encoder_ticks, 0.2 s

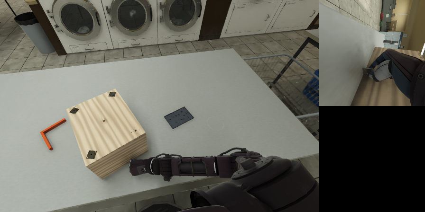R joints 10 37 -65 95 -2 -9 -27, 374 -28 23, 72 10 -68, -9 99 5, 0, tips 13 34 103, 14 45 104, 6 38 53, -9 36 47, -18 35 43. Torso joints 781. Base. Head -26 51. Camera 118 -35 736, 56 -27 -78, -44 -90 0
2164,2468,1309,3128,2027,1943,1736,0,13,34,103,14,45,104,6,38,53,-9,36,47,-18,35,43,781,0,0,2048,1754,2633

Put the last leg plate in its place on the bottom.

2150,2476,1317,3152,2021,1930,1734,0,13,40,100,15,38,101,6,38,53,-9,36,47,-18,35,43,781,0,0,2048,1756,2633
